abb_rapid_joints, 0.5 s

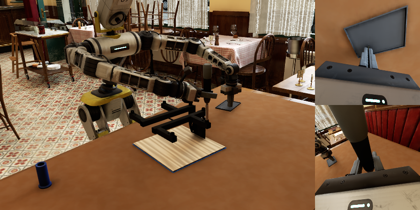R joints 91 18 -109 49 6 32 -91, 689 3 277, 45 85 -26, 88 -47 0, 29. L joints 66 64 -87 65 -91 70 161, 454 493 25, -1 -1 -100, 35 94 -1, 2. Torso joints 402. Base. Camera 1385 -926 690, -69 63 -37, 69 73 -4
T_ROB_R: MoveAbsJ [90.9,17.6,-109.2,48.6,6.3,31.6,-91.1], vmax, fine, tool0;
T_ROB_R: g_MoveTo 29.0;
T_ROB_L: MoveAbsJ [66.3,63.7,-86.8,64.8,-91.1,69.5,160.6], vmax, fine, tool0;
T_ROB_L: g_MoveTo 1.8;
Set_torso [402.2];
Set_base [0.0,0.0,0.0];

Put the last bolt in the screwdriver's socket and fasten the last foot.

T_ROB_R: MoveAbsJ [90.1,17.4,-108.9,48.0,6.2,31.8,-91.7], vmax, fine, tool0;
T_ROB_R: g_MoveTo 0.0;
T_ROB_L: MoveAbsJ [69.2,63.5,-85.1,65.9,-88.6,76.6,141.3], vmax, fine, tool0;
T_ROB_L: g_MoveTo 0.0;
Set_base [-0.1,-0.1,0.0];
